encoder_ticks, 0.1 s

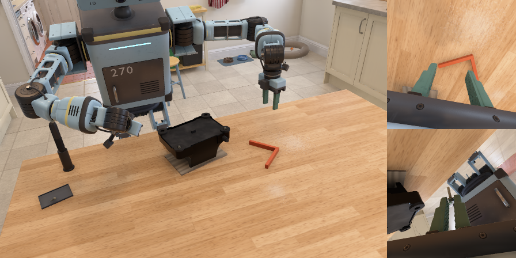R joints 99 24 -91 84 128 -96 100, 376 -69 951, -74 20 -64, -50 -81 32, 11. L joints 95 82 -78 103 -93 87 -59, 418 499 951, 0 1 -100, 98 18 0, 51. Torso joints 454. Base. Camera 1402 -84 1550, -82 21 -53, 29 95 -7
3176,2325,1008,3009,3510,956,3186,11,3131,2980,1160,3217,990,3038,1374,51,454,0,0,2048

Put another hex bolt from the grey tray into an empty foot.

3139,2247,1042,2938,3564,952,3114,0,3128,2982,1159,3219,989,3032,1375,51,455,0,0,2048
